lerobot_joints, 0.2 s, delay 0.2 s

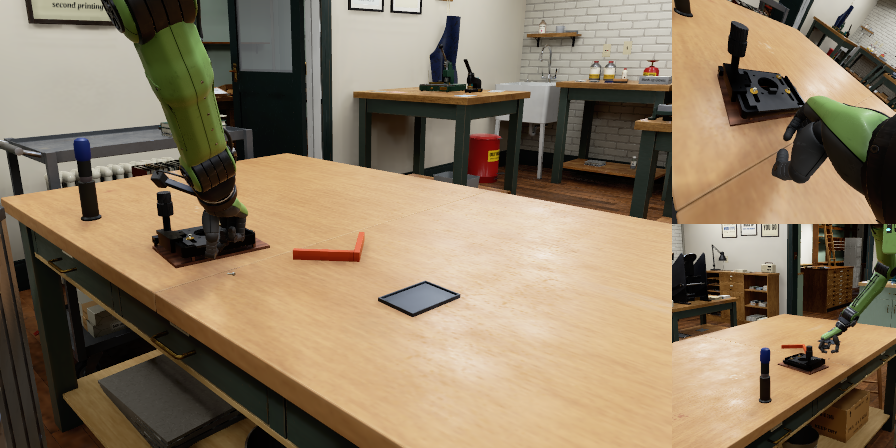R joints -42 31 82 -3 49, 178 -379 37, 6 11 -99, 95 -31 3, 8, tips 17 28 106, 18 60 107, 6 43 71, -10 41 64. Torso joints 908. Base. Camera -819 -471 389, 95 -12 -29, -13 -99 -1
{"j1.pos": -42.1, "j2.pos": 31.3, "j3.pos": 81.8, "j4.pos": -2.5, "j5.pos": 48.9, "grip.pos": 8, "thumb_x.pos": 17.3, "thumb_y.pos": 28.3, "thumb_z.pos": 105.8, "index_x.pos": 18.2, "index_y.pos": 59.6, "index_z.pos": 107.4, "middle_x.pos": 6.5, "middle_y.pos": 43.0, "middle_z.pos": 71.1, "ring_x.pos": -10.0, "ring_y.pos": 40.6, "ring_z.pos": 63.6, "t1.pos": 907.7, "forward.pos": 0.0, "left.pos": 0.0, "turn_left.pos": 0.0}

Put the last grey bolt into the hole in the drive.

{"j1.pos": -39.1, "j2.pos": 31.1, "j3.pos": 72.1, "j4.pos": 1.5, "j5.pos": 54.5, "grip.pos": 8, "thumb_x.pos": 17.3, "thumb_y.pos": 28.2, "thumb_z.pos": 105.8, "index_x.pos": 18.1, "index_y.pos": 59.3, "index_z.pos": 107.3, "middle_x.pos": 6.4, "middle_y.pos": 43.1, "middle_z.pos": 71.6, "ring_x.pos": -10.0, "ring_y.pos": 40.6, "ring_z.pos": 63.5, "t1.pos": 907.7, "forward.pos": 0.0, "left.pos": 0.0, "turn_left.pos": 0.0}
